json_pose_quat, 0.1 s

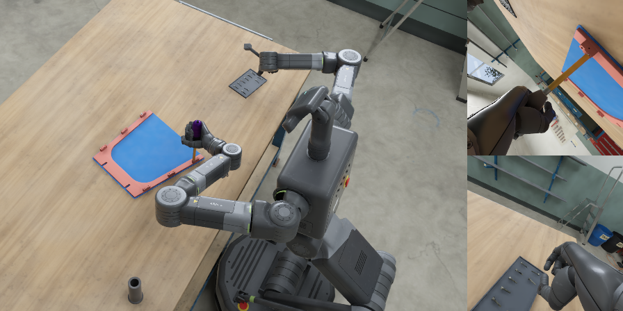R 422 -529 69, 23 -6 -97, -11 -99 3, 0, tips 17 36 106, 18 58 108, 7 43 74, -10 40 66, -21 39 60. L 520 6 157, 93 36 -10, -34 92 20, 0, tips 35 -62 103, 20 -35 71, 5 -34 71, -9 -29 68, -21 -28 66. Base. Camera -3 1028 1631, 17 -57 -80, -89 -44 12
{"right": {"position": [0.422, -0.529, 0.069], "rotation": [0.023, 0.991, -0.050, 0.118], "gripper": 0.000, "thumb": [0.017, 0.036, 0.106], "index": [0.018, 0.058, 0.108], "middle": [0.007, 0.043, 0.074], "ring": [-0.010, 0.040, 0.066], "little": [-0.021, 0.039, 0.060]}, "left": {"position": [0.520, 0.006, 0.157], "rotation": [0.644, -0.063, 0.739, 0.188], "gripper": 0.000, "thumb": [0.035, -0.062, 0.103], "index": [0.020, -0.035, 0.071], "middle": [0.005, -0.034, 0.071], "ring": [-0.009, -0.029, 0.068], "little": [-0.021, -0.028, 0.066]}, "base": [0.000, 0.000, 0.000]}

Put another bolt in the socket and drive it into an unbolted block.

{"right": {"index": [0.019, 0.058, 0.108], "middle": [0.006, 0.043, 0.074]}, "left": {"position": [0.520, 0.007, 0.155], "rotation": [0.647, -0.063, 0.735, 0.190], "thumb": [0.034, -0.065, 0.102], "index": [0.021, -0.043, 0.056], "middle": [0.005, -0.044, 0.055], "ring": [-0.011, -0.042, 0.050], "little": [-0.023, -0.039, 0.048]}}
